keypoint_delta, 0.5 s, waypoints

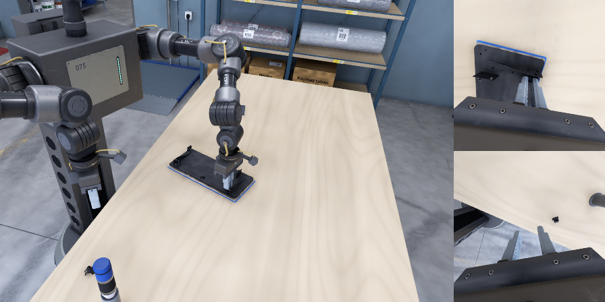R -321 643 636, 0 100 0, 42 0 -91, 33. L 50 774 862, 3 100 0, -56 2 -83, 8. Base. Camera 1575, 3 59 81, 100 -6 0

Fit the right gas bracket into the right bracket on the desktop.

R500500500 L502506499504501506496501493 B500500500
